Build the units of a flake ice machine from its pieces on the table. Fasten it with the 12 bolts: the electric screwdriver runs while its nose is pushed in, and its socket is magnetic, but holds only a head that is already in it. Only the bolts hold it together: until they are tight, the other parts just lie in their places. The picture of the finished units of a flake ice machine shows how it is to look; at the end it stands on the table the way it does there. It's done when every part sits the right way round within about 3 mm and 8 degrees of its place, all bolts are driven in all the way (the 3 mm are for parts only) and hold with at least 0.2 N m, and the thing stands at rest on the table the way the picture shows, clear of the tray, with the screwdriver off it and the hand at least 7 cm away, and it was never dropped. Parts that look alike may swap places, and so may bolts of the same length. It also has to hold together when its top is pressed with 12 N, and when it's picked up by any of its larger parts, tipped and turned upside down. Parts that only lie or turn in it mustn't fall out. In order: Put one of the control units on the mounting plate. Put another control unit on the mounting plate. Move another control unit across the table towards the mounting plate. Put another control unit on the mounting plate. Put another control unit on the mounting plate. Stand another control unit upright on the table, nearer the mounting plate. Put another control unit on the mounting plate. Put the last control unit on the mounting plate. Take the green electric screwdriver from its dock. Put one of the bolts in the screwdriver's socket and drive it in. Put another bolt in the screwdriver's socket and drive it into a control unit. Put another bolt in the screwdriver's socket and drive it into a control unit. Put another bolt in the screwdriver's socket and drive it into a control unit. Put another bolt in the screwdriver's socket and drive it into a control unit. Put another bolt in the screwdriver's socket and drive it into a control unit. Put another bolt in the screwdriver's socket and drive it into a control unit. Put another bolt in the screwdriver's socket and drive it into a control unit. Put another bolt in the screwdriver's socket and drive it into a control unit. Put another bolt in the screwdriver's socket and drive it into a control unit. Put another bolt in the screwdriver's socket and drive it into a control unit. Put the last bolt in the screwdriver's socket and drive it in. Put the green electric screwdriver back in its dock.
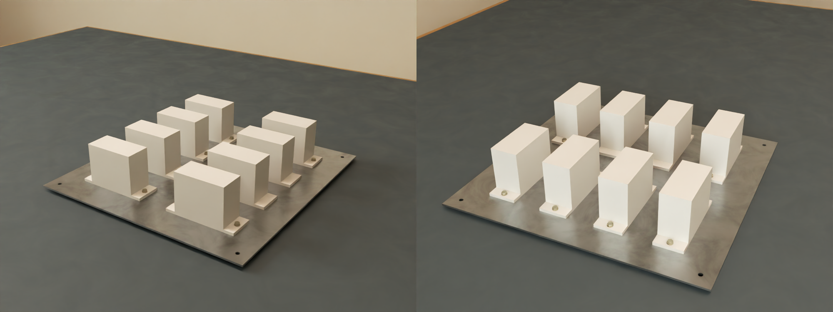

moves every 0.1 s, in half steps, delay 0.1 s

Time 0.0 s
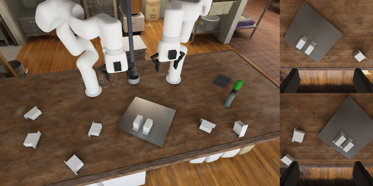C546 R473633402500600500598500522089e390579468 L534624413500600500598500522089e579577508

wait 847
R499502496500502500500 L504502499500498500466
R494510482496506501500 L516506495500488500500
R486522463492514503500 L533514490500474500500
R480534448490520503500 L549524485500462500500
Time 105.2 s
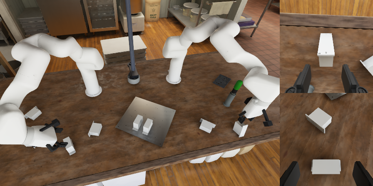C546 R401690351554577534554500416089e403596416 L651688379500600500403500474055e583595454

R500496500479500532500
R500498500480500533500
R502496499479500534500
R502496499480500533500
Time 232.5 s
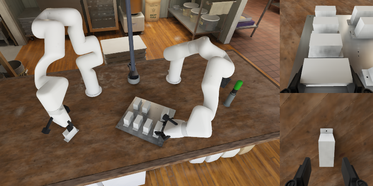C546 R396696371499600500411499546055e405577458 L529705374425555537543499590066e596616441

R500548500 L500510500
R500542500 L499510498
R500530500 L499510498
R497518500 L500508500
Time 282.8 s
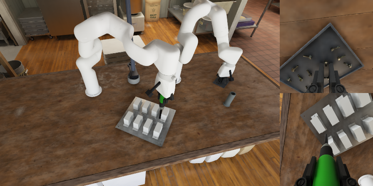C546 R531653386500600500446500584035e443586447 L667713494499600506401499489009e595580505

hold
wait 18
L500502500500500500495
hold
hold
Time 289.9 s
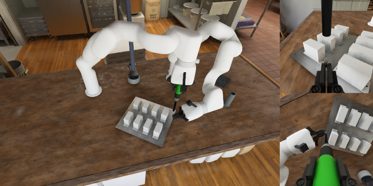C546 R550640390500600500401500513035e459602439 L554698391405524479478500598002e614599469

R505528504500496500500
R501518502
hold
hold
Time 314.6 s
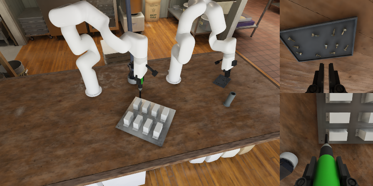C546 R501665436500600500458500409035e404577472 L677701495520595474580499559008e587578503

hold
hold
hold
hold
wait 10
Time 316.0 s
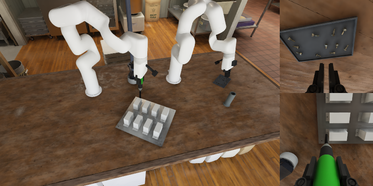C546 R501665436500600500458500409035e404577472 L677701495520595474580499559008e587578503

hold
hold
hold
hold
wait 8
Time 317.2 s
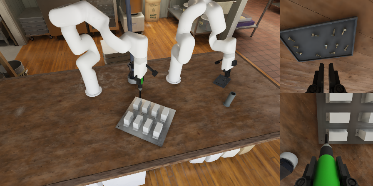C546 R501665436500600500458500409035e404577472 L677701495520595474580499559008e587578503

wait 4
L500502500
R500504497 L499510498500502500500
R499508496 L499520498
R496510495 L499530498500502500500
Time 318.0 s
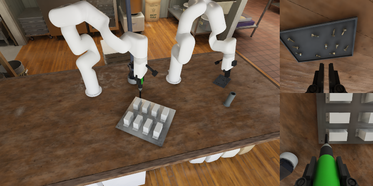C546 R501665436500600500458500409035e404577472 L676702495520595474581499559008e588578503

R498508497 L500534500500502500500
R499510498 L500530500500502500500
R500510500 L500526500e524508512
R502506499 L500520500
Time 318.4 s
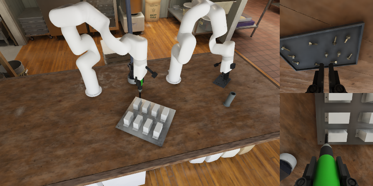C546 R501668435500600500457500409035e405576471 L676709495519595474582500558008e594579504

R503504500 L500514500
R500504500 L502510499
R500504500 L500506500
R499502498 L500504500
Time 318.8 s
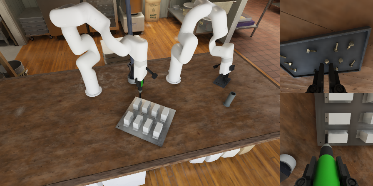C546 R501669435500600500458500409035e406576471 L676712495519595474582500558008e597581506

hold
R502498499
R504498499
R502498503
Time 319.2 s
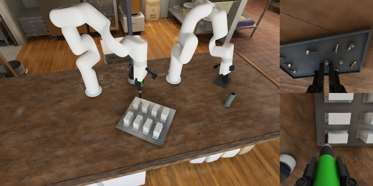C546 R501670435500600500457500409035e406576471 L676712495519595474582500558008e597581506

hold
R497498502
R494498499
R499500498
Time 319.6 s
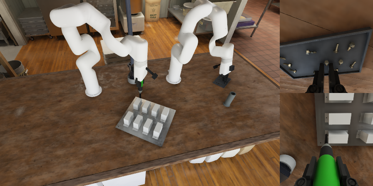C546 R501670435500600500458500409035e406576471 L676712495519595474582500558008e597581506

hold
hold
hold
hold
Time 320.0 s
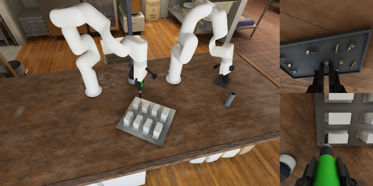C546 R501670435500600500458500409035e406576471 L676712495519595474582500558008e597581506

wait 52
R500500500 L500502500500500500495
R502502499
R502504499 L500504500
R501504502 L501504502500500500494
R502502503 L501498502
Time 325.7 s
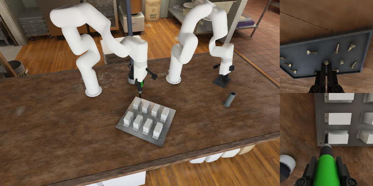C546 R501671435500600500458500409035e406576471 L676713495519595474582500558003e597581506

R500502503
R496504501
R495504496 L502504499
R499504496
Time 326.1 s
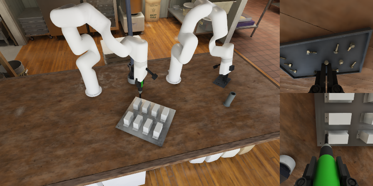C546 R501671435500600500458500409035e406576471 L676712495519595474582500558002e597581506

R503504498
R503506500 L500498500
R500508503 L499480498499502498500
R496508501 L494456495500508497500
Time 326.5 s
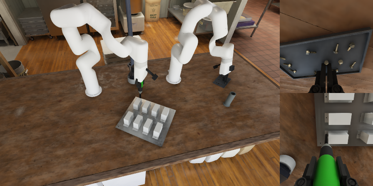C546 R501671435499600500457500409035e407576470 L676713495519595474582500558002e597581506

R497510500 L477442480500528497500
R497512500 L456442463501550494500
L445450449498564491500
R498510501 L437462442497572490500
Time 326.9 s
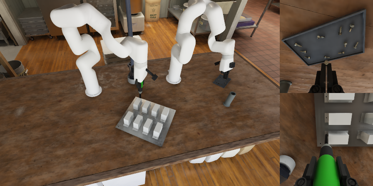C546 R501671435500600500458500409035e407576471 L671701491516594471592496540002e584577502

L433472440497576490500
L435478442496576488500
L435486442493576488500
L433492443490576487500e461502492
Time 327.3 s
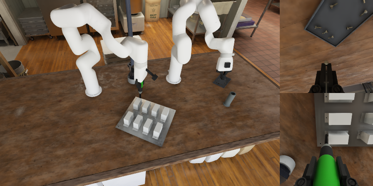C546 R501672435500600500458500409035e407576471 L658695479506593463598488487002e570576498

L436492446489574486500
R497510500 L434492445488574484500
L440492445488572484500
L440494445486570485500
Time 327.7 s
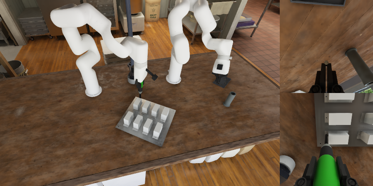C546 R501672435500600500458500409035e407576470 L643693466494590456574475437002e561577498

R498510501 L440496445483570485500
L440498448482568483500
R498510501 L439500451481566482500
L443500453479562483500
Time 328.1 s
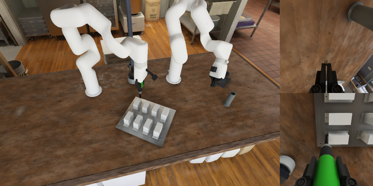C546 R501672435500600500458500409035e407576470 L630692454480586453528459413002e558577500

L441498450479562486500e502500503
R498510501 L442498449479560486500
R497512500 L445498452479558486500
L448500456479554486500
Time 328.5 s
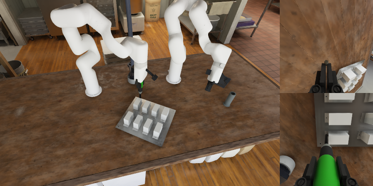C546 R501672435500600500458500409035e407576470 L617692443468582453482446418002e557578501

L451500460477550487500
L449500461476550488500
R498512501 L451500460474548490500
L451500460475548491500
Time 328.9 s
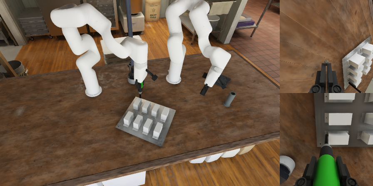C546 R501672435500600500458500409035e407576470 L606692434458578454447438442002e560577502

L452500461477546490500
L453502463476544488500
R497512500 L455502462473542488500
L455502464473542491500
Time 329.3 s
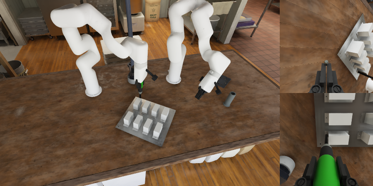C546 R501672435500600500458500409035e407576470 L596692426448574457427435477002e565576501

L453502463472544494500
L456502463472542494500
L454504460470544490500
R497512500 L451506457467546490500
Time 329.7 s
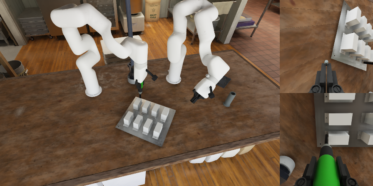C546 R501673435500600500458500409035e407576470 L586692417439569461422439516002e571576497

L450506455464546493500
L448504456462548494500
L446504456461548495500
R497512500 L444506454459548496500
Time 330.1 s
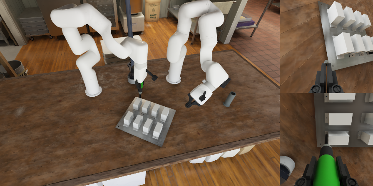C546 R501673435500600500458500409035e407576470 L575693408430563467432454557002e579578490

L440510453456548496500e550520454
R498512501 L444512454456544496500
L449512461460540498500
R498514501 L457510465467534500500
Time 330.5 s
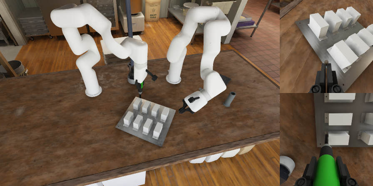C546 R501673435500600500457500409035e407576470 L562695398421556475457480588002e589582480

L468508472474526502500
L477504480482518503500
L488502491491508502500
hold
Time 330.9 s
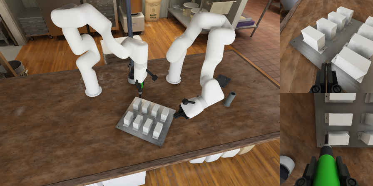C546 R501673435500600500459500409035e407576470 L555697391416550481477498597002e596587472

L500500500500500500500
hold
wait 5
R497508500
R497500502
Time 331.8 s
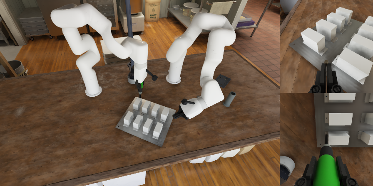C546 R501673435500600500458500409035e407576470 L554697391416550481478500598002e596587472

R498492501
R498486501
R499476498
R500466500
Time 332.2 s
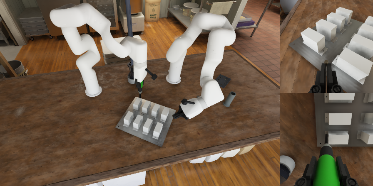C546 R501671435500600500458500409035e406576471 L554697391416550481478500598002e596587472

R500470500
R500476500
R502480499
R499488498
